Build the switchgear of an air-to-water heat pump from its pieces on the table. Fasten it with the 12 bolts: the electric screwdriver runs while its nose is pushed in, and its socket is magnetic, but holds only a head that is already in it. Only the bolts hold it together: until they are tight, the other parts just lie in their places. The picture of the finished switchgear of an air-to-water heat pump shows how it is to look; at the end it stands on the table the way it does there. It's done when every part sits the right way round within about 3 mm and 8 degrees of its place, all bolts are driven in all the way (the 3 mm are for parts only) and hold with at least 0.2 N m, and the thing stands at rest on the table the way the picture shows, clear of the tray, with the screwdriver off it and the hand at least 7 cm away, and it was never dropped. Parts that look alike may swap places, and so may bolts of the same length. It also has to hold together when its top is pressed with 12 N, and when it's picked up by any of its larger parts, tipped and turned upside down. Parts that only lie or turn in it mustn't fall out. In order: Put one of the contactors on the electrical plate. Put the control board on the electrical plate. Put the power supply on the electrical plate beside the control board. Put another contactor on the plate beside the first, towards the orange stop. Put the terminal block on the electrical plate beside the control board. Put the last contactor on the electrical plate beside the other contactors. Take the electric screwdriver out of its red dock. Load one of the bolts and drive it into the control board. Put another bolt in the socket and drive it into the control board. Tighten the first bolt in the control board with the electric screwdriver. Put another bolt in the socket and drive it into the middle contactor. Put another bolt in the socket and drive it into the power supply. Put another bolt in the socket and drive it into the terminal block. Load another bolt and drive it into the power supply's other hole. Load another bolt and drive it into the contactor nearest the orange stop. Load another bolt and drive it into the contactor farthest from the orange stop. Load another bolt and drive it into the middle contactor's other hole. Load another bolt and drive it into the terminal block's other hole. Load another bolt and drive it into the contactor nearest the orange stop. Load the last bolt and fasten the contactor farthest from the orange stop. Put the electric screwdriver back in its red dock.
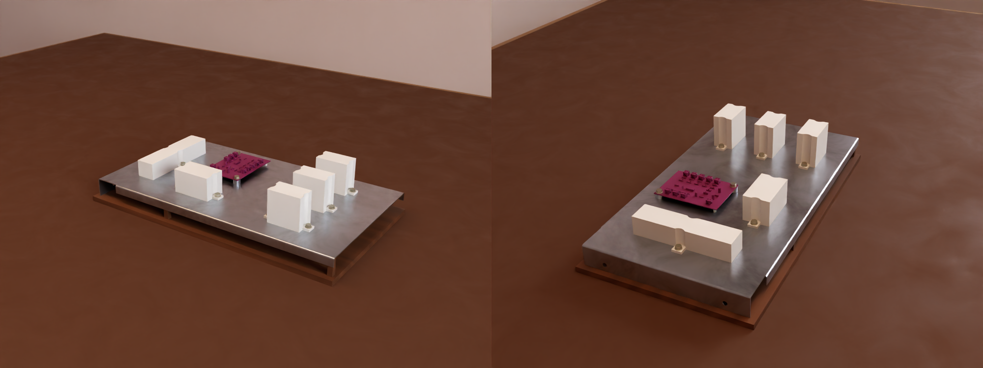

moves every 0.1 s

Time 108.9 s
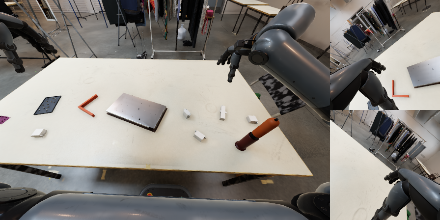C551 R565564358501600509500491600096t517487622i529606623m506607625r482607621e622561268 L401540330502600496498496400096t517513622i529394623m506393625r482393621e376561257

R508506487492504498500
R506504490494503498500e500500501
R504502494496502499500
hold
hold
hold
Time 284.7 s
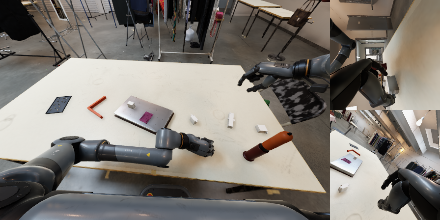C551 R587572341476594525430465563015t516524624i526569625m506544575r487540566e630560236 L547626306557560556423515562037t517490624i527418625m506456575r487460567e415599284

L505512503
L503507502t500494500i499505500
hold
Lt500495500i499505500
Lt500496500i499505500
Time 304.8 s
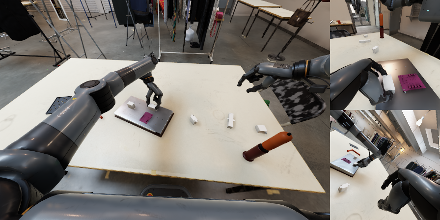C551 R587573341476594525430465563015t516524624i526569625m506544575r487540566e629560236 L480624362472581449406487530022t517479623i526428625m506455563r486457556e446561313

Lt500505500i501495500m500500502r500501502
Lm500501505r500501505
Lm500500506r500501505
Lt500501500m500500506r500501506
L500499500m500500505r500501505
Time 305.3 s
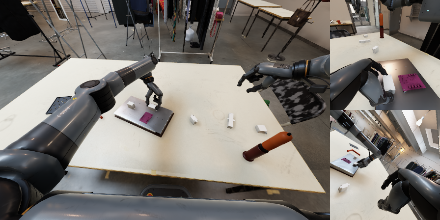C551 R587573341476594525430465563015t516524624i526569625m506544575r487540566e629560236 L480624362472581449406487530028t517484623i526424625m506455571r487459563e447561313

L501495501m500501505r500501504
L501489502
L502481504
L502477505
L502480504
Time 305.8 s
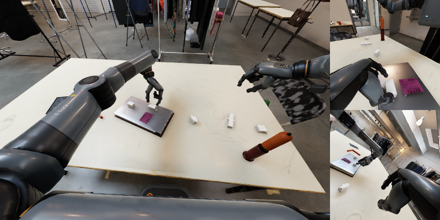C551 R587573341476594525430465563015t516524624i526569625m506544575r487540566e629560236 L481616364472581449406487530028t517484623i526424625m506456575r487460566e448558314

L501487503
L500493502
hold
L500500500
hold
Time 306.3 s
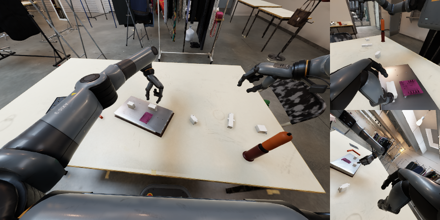C551 R587573341476594525430465563015t516524624i526569625m506544575r487540566e630560236 L481613364472581449406487530028t517484623i526424625m506456575r487460566e450556314

hold
hold
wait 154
R502501499499502500500t501494500i501505500 L497498500501497501500
R506504497498504501500t501490500i501510500 L492495500502494501500e465494500
R511507494497508502500t500491500e500502488 L484491498505489502500
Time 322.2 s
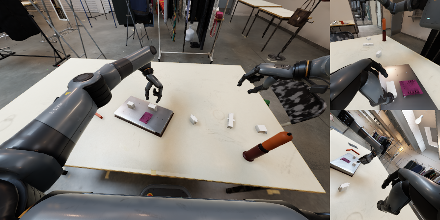C551 R588573341476594525432466565023t517519624i526574625m506544575r487540566e629560235 L479611364473582449405485526028t517484623i526424625m506456575r487460566e443554314

R517511491495512503500 L477487494506482503500
R524514488493516503500i500501500 L472482492508477503500
R531520487490520504500 L469479492509474504500
R537524487489523505500 L467476494509472504500
R540527486489524505500e496501475 L466477493510471504500
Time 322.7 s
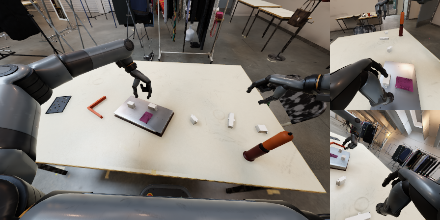C551 R602582336476595518460473588030t517514624i526579625m506544575r487540566e629562223 L465602360488588453404477482028t517484623i526424625m506456575r487460566e407543302

R540526484489525505500 L464478491510472504500
R539525482488525505500 L463477490510472504500
R538525483488525505500 L464478491509472505500
R539526486488525505500 L465478492509472505500
R538526487489523505500e499492491 L467479492509472505500
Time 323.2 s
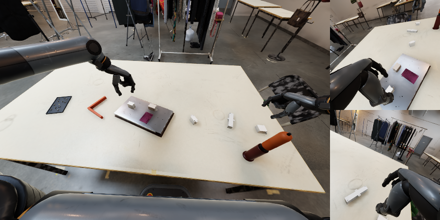C551 R622596329472596509507492599030t517514624i526578625m506544575r487540566e627562213 L446591354501595468430478432028t517484623i526424625m506456575r487460566e386531277

R537526487490522504500 L467478493510472505500
R529527489492517503500 L466478493510473505500
R515529494495510501500 L465479493509473505500
R505526498498504500500 L466481493509473505500
R501519500 L470482493508475504500
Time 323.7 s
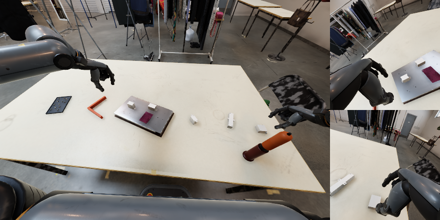C551 R634610325469595505532505595030t517514624i526578625m506544575r487540566e626561212 L429579349504599488475489404028t517484623i526424625m506456575r487460566e379526253

R499511500 L476485494506480503500
L483490496504486503500
L491494499503492502500
R500500500 L496498500
hold
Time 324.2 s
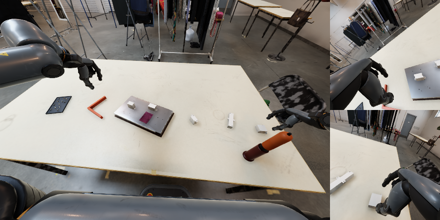C551 R634613325469595505532505595030t517514624i526578625m506544575r487540566e626562212 L422574347502600497498497400028t517484623i526424625m506456575r487460566e379524245

hold
hold
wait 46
R500504500500500501500
R500510500500500503500
R500518500501500505500
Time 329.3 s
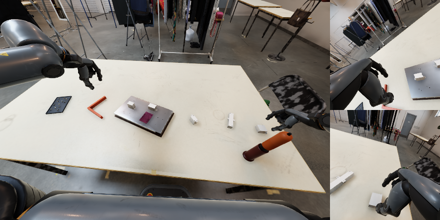C551 R634614325467594505532506595030t517514624i526578625m506544575r487540566e626563212 L422574347502600496498496400028t517484623i526424625m506456575r487460566e379524246

R500525499501500506500e499509503
R499524500501500505500
R498520500
R497515500
R497511499
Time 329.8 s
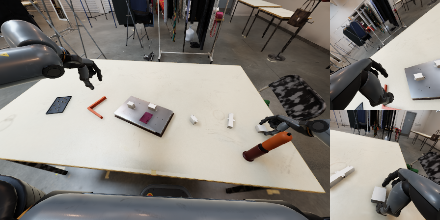C551 R633626325461592506531507595030t517514624i526578625m506544575r487540566e626567214 L422575347502600496498496400028t517484623i526424625m506456575r487460566e378524246

R499506500
R500502500
hold
Rt500502500i500498500
Rt500506500i499495500
Ri499495500
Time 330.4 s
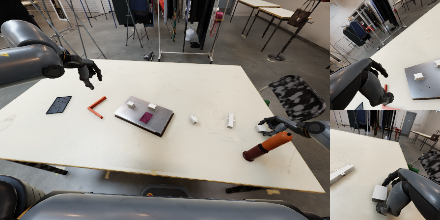C551 R633627325461592506531507595027t517516624i526576625m506544575r487540566e626568214 L422575347502600496498496400028t517484623i526424625m506456575r487460566e379524246

Rt500505500i499494500
Rt500504500i499494500
Rt500504500i499494500
Rt500504500i499494500
R500497500i500496499
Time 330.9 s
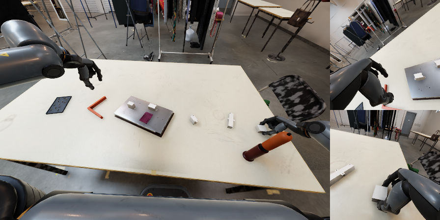C551 R633627325461592506531507595019t516521624i526569626m506544575r487540566e626568214 L422575347502600496498496400028t517484623i526424625m506456575r487460566e379524246

R500493500t501508498i499491497m500500498r500500498
R499488500t502513497i499487496m500500497r500500497
R499485500m500500497r500500497
R499486500t502513497i499487496m500500497r500500497
R499490500m500500497r500500497
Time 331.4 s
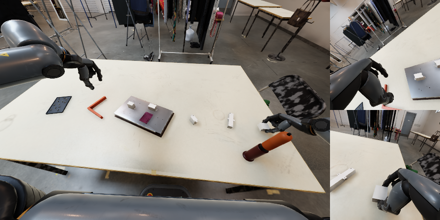C551 R633621325461592506531507595016t516523623i525568625m506544571r487540563e626566213 L422575347502600496498496400028t517484623i526424625m506456575r487460566e379524246

R500494500m500500497r500500497
Rm500500497r500500497
Rm500500497
Rm500500497r500501498
Rm500500497r500501498
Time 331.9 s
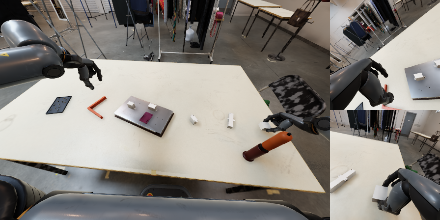C551 R633620325461592506531507595016t516523623i525568625m506544566r487541559e626566212 L422575347502600496498496400028t517484623i526424625m506456575r487460566e379524246

Rm500501498
Rm500501498r500501499
hold
Rr500501499
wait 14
Rt503513498
hold
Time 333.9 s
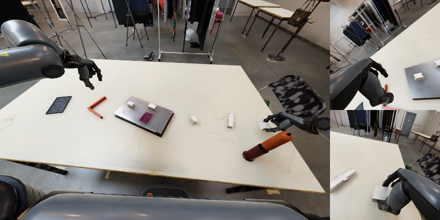C551 R633620325461592506531507595017t516523623i525568625m506545563r486543556e626566212 L422575347502600496498496400028t517484623i526424625m506456575r487460566e379524246

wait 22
Ri499487497
hold
hold
hold
R499499500
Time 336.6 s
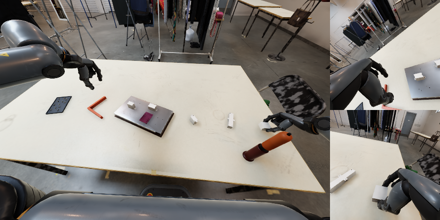C551 R633620325461592506531507595017t516523623i525568625m506545563r486543556e626566212 L422575347502600496498496400028t517484623i526424625m506456575r487460566e379524246

R496496501500500501500
R491491503499500503500
R484484505498500504500e503491504
R478478508498500506500
R473472511497500508500
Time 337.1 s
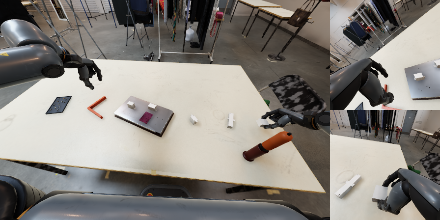C551 R626613327456590504531511595016t516523623i525568625m506545563r486543556e627563214 L422574347502600496498496400028t517484623i526424625m506456575r487460566e378524246

R471468513496500508500
R468465515496500509500
R466465514496500509500e504486516
R466466514496500509500 Le500500501
R466468514496499509500e504484518
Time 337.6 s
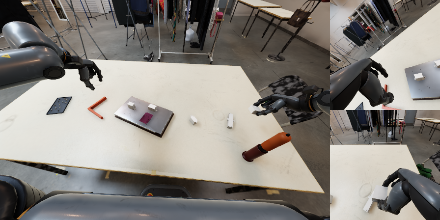C551 R609595335442581498528522593016t516523623i525568625m506545563r486543556e629558221 L422575347502600496498497400028t517484623i526424625m506456575r487460566e379525246

R466470513496499509500
R466469513496499508500
R464472512495499508500
R462473512495499507500e499473522 L501500500t500497500i500503500
R464476512496498506500 L503502501500501499500t501495500i500504500e500502501
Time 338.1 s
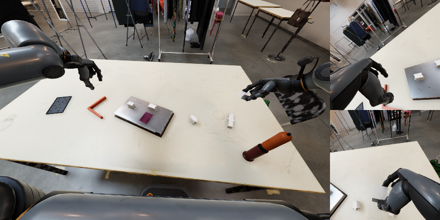C551 R590578342431572490523534591016t516523623i525568625m506545563r486543556e630545232 L422574347502600496498496400027t517483623i526424625m506456575r487460566e378525246

R465478511496498505500e495467521 L506503502501502497500t502482497i499517497m500500498r500499498
R469479509496498504500e497481520 L510505502502504496500t503469491i498529490m500500497r500500497
R472484508496498503500e501508520 L515509502503506494500t503470490i498528489m500500497r500500497
R473485509496498503500 L519510503503507493500t498514503i501486504m500500502r500500502
R467487509495497503500 L525513504504509490500
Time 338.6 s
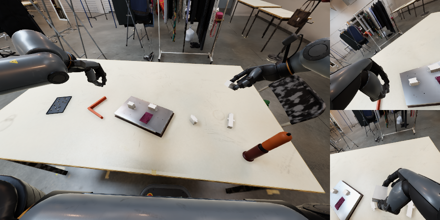C551 R573569346427565482516543589016t516523623i525568625m506545563r486543556e629542244 L428579349510599500489501401000t518461619i524446620m506456572r487460564e378525247

R455486509495496502500 L534516506506512485500r500500503
R448488510495496501500 L540518505508514481500t500507501
R449491510495496500500 L542517500510514478500
R451495508495496498500 L540512494511512476500
R451499504495496497500 L536506490510511475500
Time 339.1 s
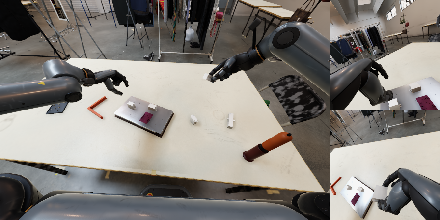C551 R548564351428563469510553585016t516523623i525568625m506545563r486543556e624553266 L450587350544589508470523407021t517479623i526429625m506456575r487460567e378528250

R449503501496497496500 L531501487510510474500
R447507500497497494500 L524497488511507473500
R447511500498497493500 L517494487512504473500
R448514500499498492500 L512490485512502473500
R449516499499499491500 L507488484511501472500
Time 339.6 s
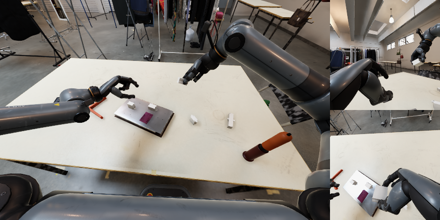C551 R519569351438569461511556582016t517523623i525568625m506545563r486543556e611556286 L464585344581556516478555419021t517479623i526429625m506456575r487460567e377532252

R451516498499499490500 L503487484511499473500
R457515498499498491500 L507492490509498478500
R463513498499498493500 L519498499506498487500
R472511498499499494500 L524503505502499494500
R482507499500500496500 L520503506
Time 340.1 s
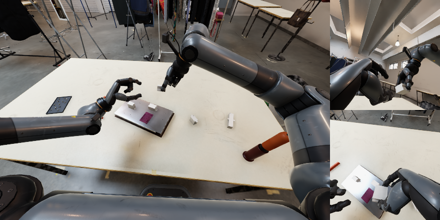C551 R497577350451576458518556581016t517523623i525568625m506545563r486543556e594556300 L473582342594524524501569427021t517479623i526429625m506456575r487460567e378539260

R489503498 L512502503
R495501498 L505501500
R499500499500500500500
hold
hold
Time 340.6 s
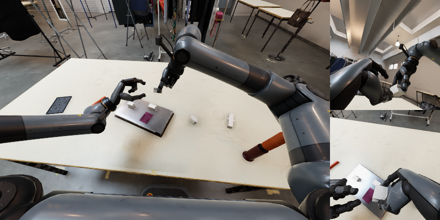C551 R494578350452577458519556581016t517523623i525568625m506545563r486543556e592556301 L476582343594524524501569427021t517479623i526429625m506456575r487460567e378540263

hold
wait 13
L501500500
L504501502
L508503503
L512505505500501500500e502511509
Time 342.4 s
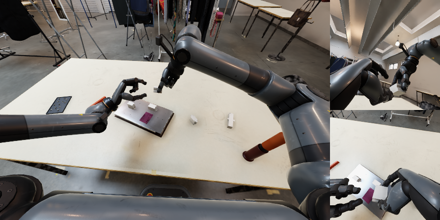C551 R494578350452577458519556581016t517523623i525568625m506545563r486543556e592556301 L477583344594524524501569427021t517479623i526429625m506456575r487460567e378541265

Re501496500 L515506506
L515505505
L514503504
Rt502512497 L513502502500500501500
L512501502
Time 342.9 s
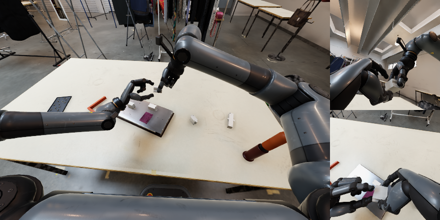C551 R494578350452577458519556581016t516523623i525568625m506545563r486543556e592555301 L485585346594524523500569427021t517479623i526429625m506456575r487460567e380546271

L510501503
Ri499486496 L508501503
L504501502
hold
hold
Lt500495500i500505500
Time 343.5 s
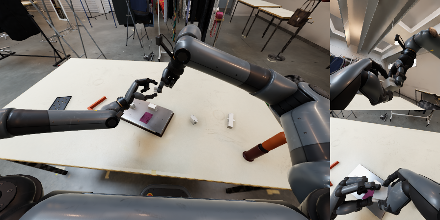C551 R494578350452577458519556581016t516523623i525568625m506545563r486543556e592555301 L488586347594525523500569427021t517479623i526429625m506456575r487460567e382548274

hold
Lt500495500i500506500
Lt500496500i500506500
Lt500496500i500506500
Li500506500
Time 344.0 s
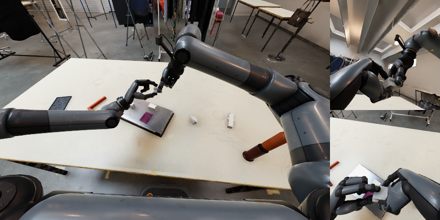C551 R494578350452577458519556581016t516523623i525568625m506545563r486543556e592555301 L488586347594525523500569427010t517473624i525437625m506456575r487460567e382548274

Lt500499500i500503499
Lt500494498i499507497m500500498r500500498
Lt501489497i499511496m500500497r500500497
Lt501487497i499513496m500500497r500500497
Li499513496m500500497r500500497
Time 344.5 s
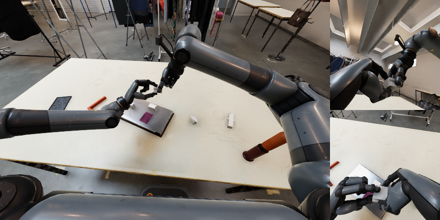C551 R494578350452577458519556581016t516523623i525568625m506545563r486543556e592555301 L488586347594525523500569427008t516471623i525438625m506456572r487460564e382548274

Lt502488497m500500497r500500497
Lm500500497r500500497
Li499513495m500500497r500500497
Lm500500497r500500497
Lm500500497
Rt502508499i499491498 Lm500500497r500499498
Rt501502500i500498500
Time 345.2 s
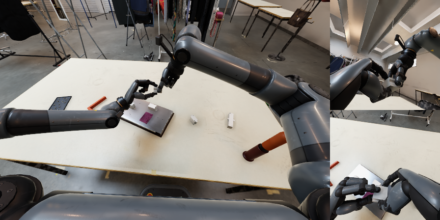C551 R494578350452577458519556581017t516523623i525568625m506545563r486543556e592555301 L488586347594525523500569427008t516471623i525439625m506456565r487459558e382548274

Rt500499500i500501500 Lm500499498r500499499
Rt500499500i500501500 Lr500499499
Rt500498500i500502500 Lr500499499
Rt500498500i500502500 Lr500499499
Rt501494500i501508500m500499503r500499502
Ri501508499m500499507r500498506
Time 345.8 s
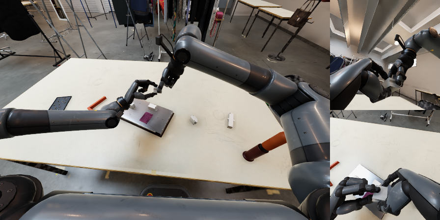C551 R494578350452577458519556581023t516519623i526573625m506544564r486542557e592555301 L488586347594525523500569427008t516471623i525439625m506455563r486457556e382548274

Rt500497500i500504499m500499508r500498508
Rm500500506
R501498500i500499500m500500504r500500504 Lt503488497
R504494502m500500503
R508489505r500500502
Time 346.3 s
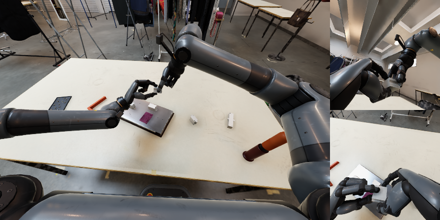C551 R495577350452577458519556581028t516516623i526577625m506543574r487540565e592554301 L488586347594525523500569427008t516471623i525439625m506455563r486457556e382548274

R512482509
R514478512
R512481511 Lt504487497
R507486507
R503494503
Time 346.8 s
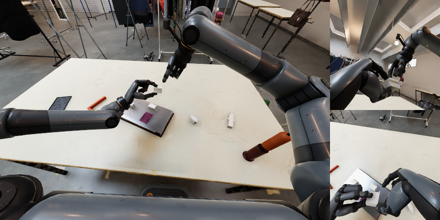C551 R501568355452577458519556581027t516516623i526577625m506543574r487540567e593550301 L488586347594525523500569427008t516471623i525439625m506455563r486457556e382548274

R501498501
hold
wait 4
Li499512496
hold
hold
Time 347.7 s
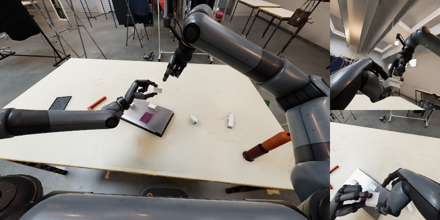C551 R501567356452577458519556581027t516516623i526577625m506543574r487540567e593550301 L488586347594525523500569427008t517471623i525439625m506455563r486457556e382548274

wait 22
Lt503487496
hold
hold
hold
hold
hold
hold
hold
hold
hold
hold
hold
hold
hold
hold
hold
hold
hold
hold
hold
hold
R504500499501498501500 L502499500499501502500
